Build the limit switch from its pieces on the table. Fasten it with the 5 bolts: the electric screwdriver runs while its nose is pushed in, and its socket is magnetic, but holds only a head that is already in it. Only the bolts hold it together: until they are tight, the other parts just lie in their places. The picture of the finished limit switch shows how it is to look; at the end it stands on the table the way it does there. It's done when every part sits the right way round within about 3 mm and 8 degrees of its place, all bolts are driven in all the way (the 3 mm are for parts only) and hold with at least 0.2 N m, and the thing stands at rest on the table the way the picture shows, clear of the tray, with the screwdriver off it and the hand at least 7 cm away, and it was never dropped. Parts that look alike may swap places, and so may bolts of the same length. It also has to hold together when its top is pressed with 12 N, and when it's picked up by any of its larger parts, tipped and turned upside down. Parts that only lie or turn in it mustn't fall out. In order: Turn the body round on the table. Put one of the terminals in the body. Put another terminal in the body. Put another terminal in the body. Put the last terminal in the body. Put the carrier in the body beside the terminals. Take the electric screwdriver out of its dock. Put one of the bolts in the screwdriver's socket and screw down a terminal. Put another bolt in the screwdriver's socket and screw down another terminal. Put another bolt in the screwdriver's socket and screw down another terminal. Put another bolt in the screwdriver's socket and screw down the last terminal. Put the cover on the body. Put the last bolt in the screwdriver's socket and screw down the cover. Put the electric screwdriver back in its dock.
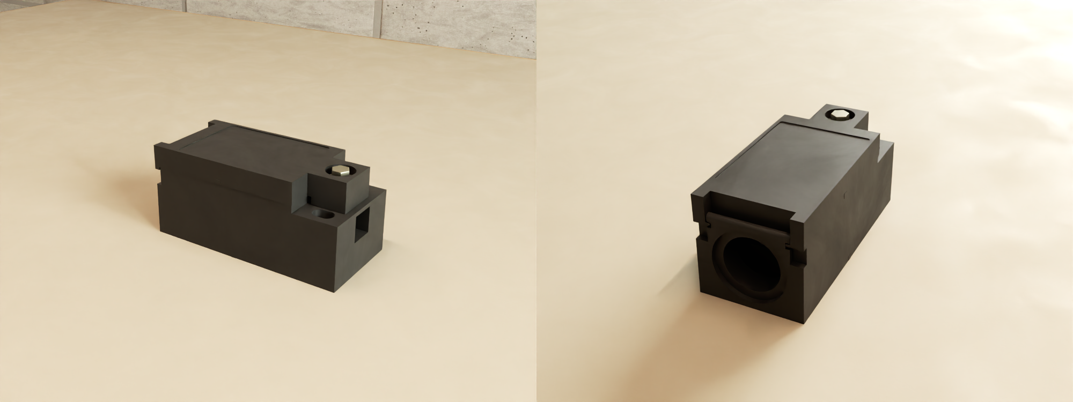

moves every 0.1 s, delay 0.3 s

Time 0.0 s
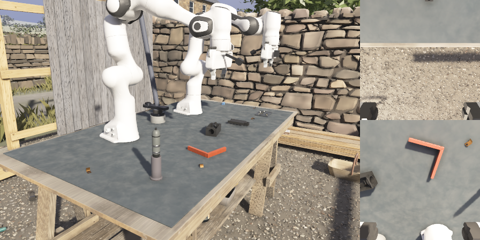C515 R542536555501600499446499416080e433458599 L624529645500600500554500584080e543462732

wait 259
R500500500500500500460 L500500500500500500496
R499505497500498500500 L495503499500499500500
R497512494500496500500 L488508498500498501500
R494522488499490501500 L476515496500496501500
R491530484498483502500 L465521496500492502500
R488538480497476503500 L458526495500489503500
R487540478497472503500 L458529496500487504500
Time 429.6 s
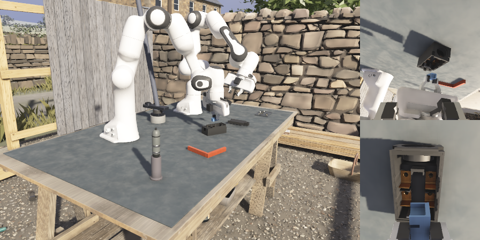C515 R550602625504599510550506414017e468469606 L583574675454583467574516435040e533458748

L498507526504526485500
L498508522504519489500
L499508516503512493500
L500505508
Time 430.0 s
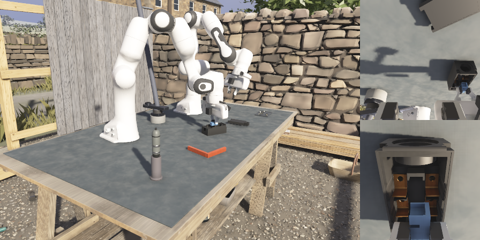C515 R549608626502600499549499413017e472473611 L582576686469594485544501410040e527458757

L500501503
L500500501500500500500
L500500500
hold
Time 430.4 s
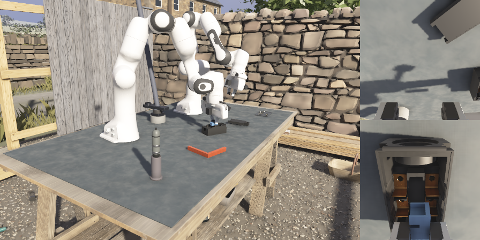C515 R549608626502600500549499413016e472473611 L582578692475597493530500405040e524459760

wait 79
R500498501
R500497502
R500494502
R500493501500500501500
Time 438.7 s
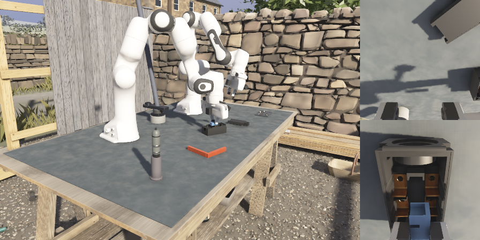C515 R549608626502600500549499413017e472473611 L582578692475596492530500404040e524459760

R500492500
R500495499
hold
R500499500
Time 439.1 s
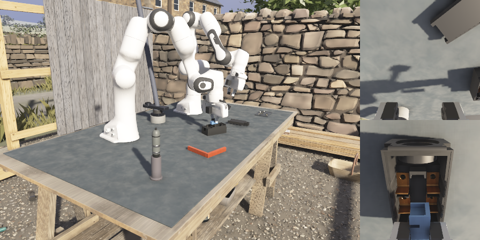C515 R549605627501600500549499413016e470471611 L582578692475596492530500404040e524459760

hold
hold
hold
hold
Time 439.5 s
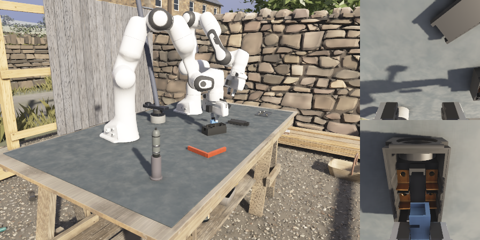C515 R549604626501600500549499413017e470471610 L582578692475596492530500404040e524459760

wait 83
R501498495
R503496489
R507497479
R510500470
R512505464499500500500
